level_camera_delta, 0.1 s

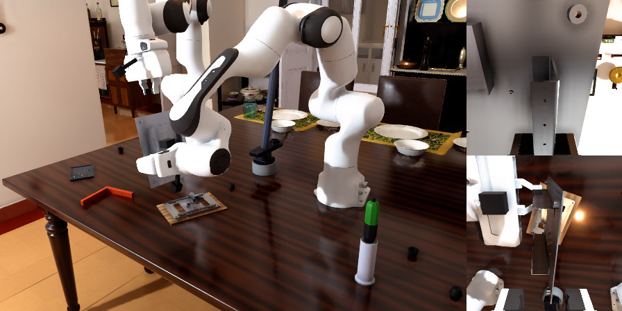R -255 212 1162, 13 98 -12, -71 18 68, 30. L -241 403 1105, -71 18 68, -69 0 -72, 12. Camera 632, -1 35 94, 100 2 0

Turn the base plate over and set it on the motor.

R500501501 L500499500501500500488
